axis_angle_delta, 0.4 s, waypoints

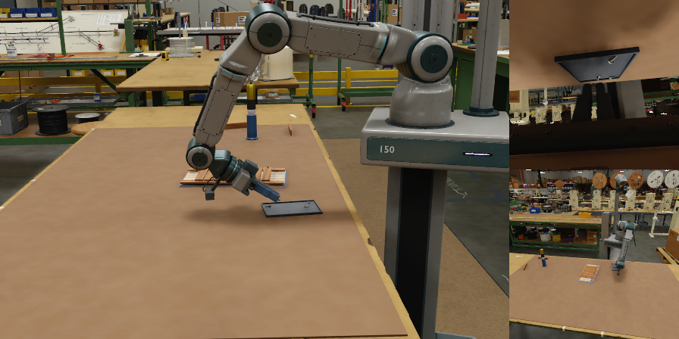R 133 -353 45, -34 75 -56, -92 -40 3, 6. Base. Camera 1535 27 547, -92 -28 -28, -29 96 -2

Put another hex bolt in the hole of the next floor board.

position: -6.2 -5.3 1.8; rotation: -0.77 0.51 -0.37 24.3; gripper: 0.0
base: 0.0 0.0 0.0
